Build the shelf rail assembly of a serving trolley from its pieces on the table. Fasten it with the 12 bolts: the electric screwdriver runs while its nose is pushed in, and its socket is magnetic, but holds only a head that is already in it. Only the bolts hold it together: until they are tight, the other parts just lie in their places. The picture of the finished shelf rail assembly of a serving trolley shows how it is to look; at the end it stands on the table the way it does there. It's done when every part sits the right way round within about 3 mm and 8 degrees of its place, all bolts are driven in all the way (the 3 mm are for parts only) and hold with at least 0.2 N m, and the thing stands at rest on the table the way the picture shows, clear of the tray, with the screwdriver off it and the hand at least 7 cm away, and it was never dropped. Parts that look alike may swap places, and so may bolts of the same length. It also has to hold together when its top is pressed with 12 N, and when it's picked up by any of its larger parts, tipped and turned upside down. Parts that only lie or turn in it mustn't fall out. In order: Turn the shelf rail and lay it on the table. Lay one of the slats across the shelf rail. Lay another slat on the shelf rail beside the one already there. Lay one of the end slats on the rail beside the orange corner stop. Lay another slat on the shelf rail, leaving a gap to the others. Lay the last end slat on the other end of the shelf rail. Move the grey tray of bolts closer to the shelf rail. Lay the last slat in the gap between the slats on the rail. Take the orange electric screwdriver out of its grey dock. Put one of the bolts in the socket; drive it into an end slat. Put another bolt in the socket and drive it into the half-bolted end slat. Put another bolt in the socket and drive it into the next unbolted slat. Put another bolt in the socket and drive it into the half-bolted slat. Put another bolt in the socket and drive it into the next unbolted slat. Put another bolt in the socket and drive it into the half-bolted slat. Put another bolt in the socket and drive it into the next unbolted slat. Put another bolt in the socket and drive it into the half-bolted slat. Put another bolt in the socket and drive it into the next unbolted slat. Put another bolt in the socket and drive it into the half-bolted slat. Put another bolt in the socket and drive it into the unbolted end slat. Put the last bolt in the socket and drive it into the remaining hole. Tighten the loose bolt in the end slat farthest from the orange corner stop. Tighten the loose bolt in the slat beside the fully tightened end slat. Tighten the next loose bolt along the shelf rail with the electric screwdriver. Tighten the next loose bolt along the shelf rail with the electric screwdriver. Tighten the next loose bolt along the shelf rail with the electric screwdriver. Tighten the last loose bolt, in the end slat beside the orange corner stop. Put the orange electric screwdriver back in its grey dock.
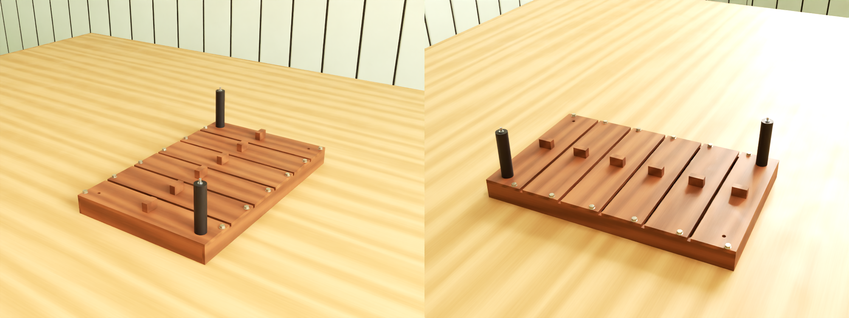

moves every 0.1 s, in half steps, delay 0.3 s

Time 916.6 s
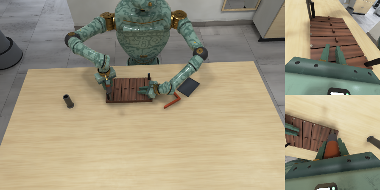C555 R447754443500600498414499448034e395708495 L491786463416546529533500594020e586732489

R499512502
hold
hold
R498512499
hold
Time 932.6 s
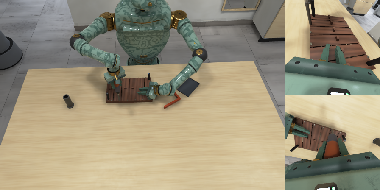C555 R460754443499600498414499448034e403707490 L491788463416545529533500594020e586734490

R500478500
R504474501
R509476504
R522478504
R535484505
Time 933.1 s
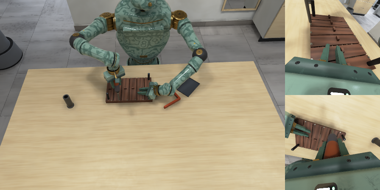C555 R460751443500600498414499448034e403706490 L491788463416546529533500594020e586734490

R543490506
R543496506
R536498506
R526500506
R516500504
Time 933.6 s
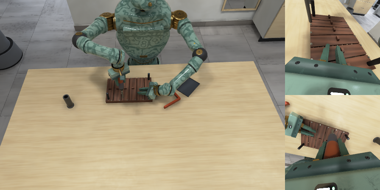C555 R468747445499600498414498448034e408703489 L491788463416546529533500594020e586734490

hold
R502498501
hold
hold
hold
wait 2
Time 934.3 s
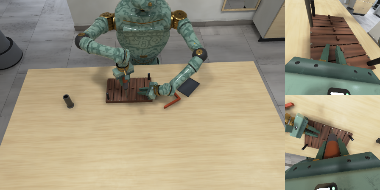C555 R473747445500600498414499448034e413703487 L491788463416545529533500594020e586734490

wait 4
R501502498
R502508494
R503514493
R503516493
R502514494
R501512498
R500508500
R497506501
